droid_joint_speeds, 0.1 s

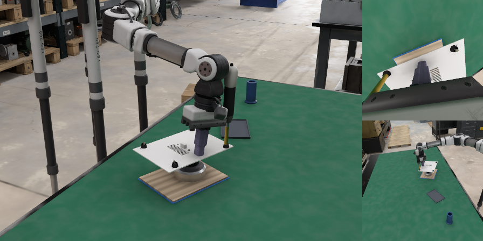R joints 75 88 -99 65 -98 85 22, 690 -464 110, -8 -15 -98, -49 -85 17, 0. Torso joints 679. Base. Camera 1157 -1436 670, -43 81 -40, 88 47 -1

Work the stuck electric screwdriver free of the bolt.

[0.00, 0.00, 0.00, 0.00, 0.00, 0.00, 0.00, 1.00, 0.000, 0.000, 0.000, 0.00]
